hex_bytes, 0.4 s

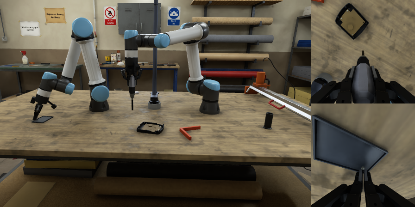R -763 464 1272, -38 91 -15, 34 -1 -94, 2. L -140 234 1255, 0 100 -1, -88 0 -47, 31. Camera 1260, 0 28 96, 100 -1 0

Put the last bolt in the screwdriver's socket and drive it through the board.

7AC80273D800800800FFF800801800800800800BEA
